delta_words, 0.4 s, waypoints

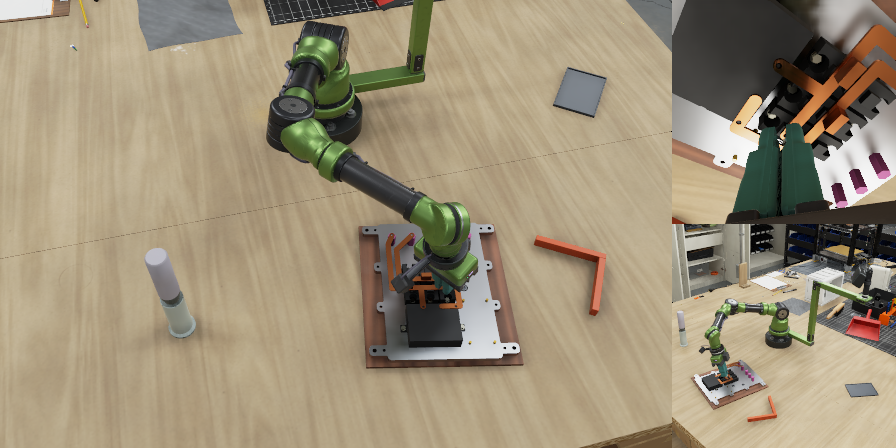R 195 956 602, 16 98 16, -72 0 69, 7. Camera 1033, 0 79 61, 100 0 0

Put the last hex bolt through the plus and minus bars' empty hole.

R left 1 down 3 away 1 close 7
